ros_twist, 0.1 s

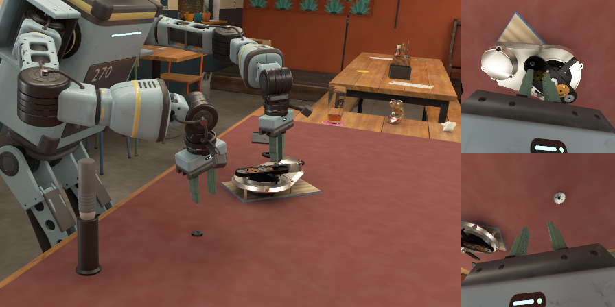R 516 -292 84, 0 28 -96, -47 -85 -25, 39. L 616 10 105, 9 6 -99, -27 -96 -8, 21. Base. Camera 907 -1388 532, -28 92 -29, 95 31 6

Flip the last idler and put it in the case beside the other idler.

right_twist: {linear: {x: 0.019, y: -0.139, z: -0.102}, angular: {x: -0.79, y: -0.07, z: 0.64}}
right_gripper: {position: 0.039}
left_twist: {linear: {x: 0.004, y: -0.002, z: -0.042}, angular: {x: 0.04, y: 0.00, z: 0.00}}
left_gripper: {position: 0.011}
cmd_vel: {linear: {x: 0.000, y: 0.000}, angular: {z: 0.00}}
